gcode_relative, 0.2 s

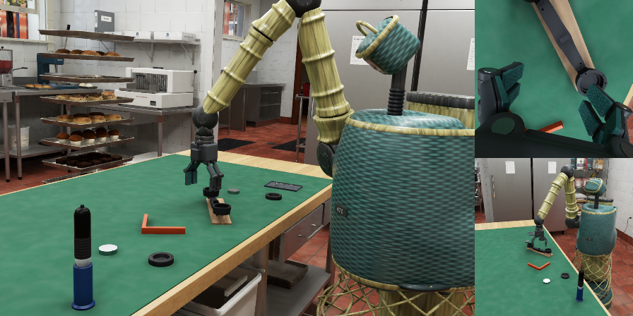R 497 -382 111, -1 0 -100, -51 86 1, 97. Base. Camera 975 1100 523, -37 -91 -20, -93 36 5

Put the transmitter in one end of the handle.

G91 G1 X11.1 Y7.5 Z-1.0 A-0.3 B-0.3 C8.0 S97.0
